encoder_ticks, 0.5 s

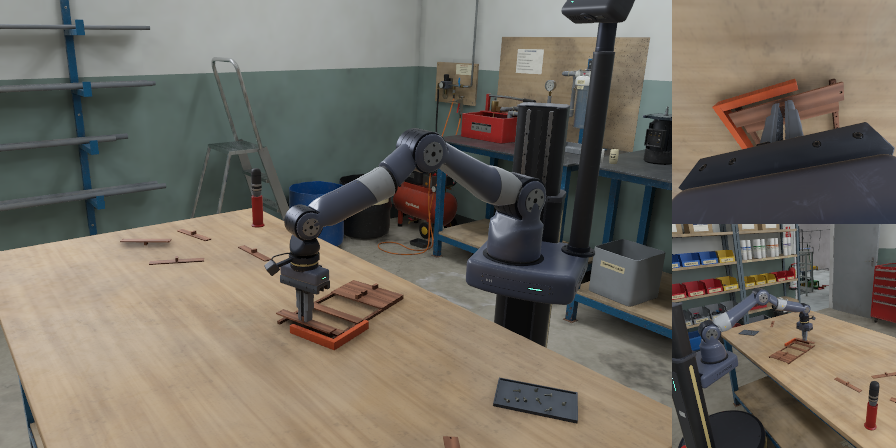R joints 32 70 38 0 72 -24, 604 -343 45, 0 0 -100, -15 -99 0, 7. Torso joints 455. Base. Camera 1669 334 660, -83 -47 -30, -49 87 0
2414,2847,2480,2047,2865,1780,7,455,0,0,2048

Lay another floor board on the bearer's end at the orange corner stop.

2414,2850,2484,2047,2857,1779,4,455,0,0,2048
